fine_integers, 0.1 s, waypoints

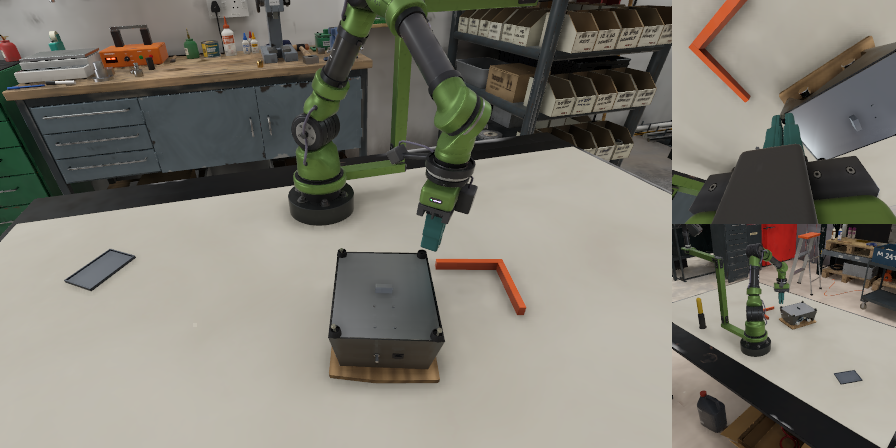R 365 127 128, -7 -5 -100, 75 -66 -2, 6. Camera 825 -128 505, -82 16 -56, 22 97 -4
36505,12704,12803,28384,12960,-1380,616

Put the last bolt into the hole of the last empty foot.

36287,12152,12623,28427,12881,-1368,16
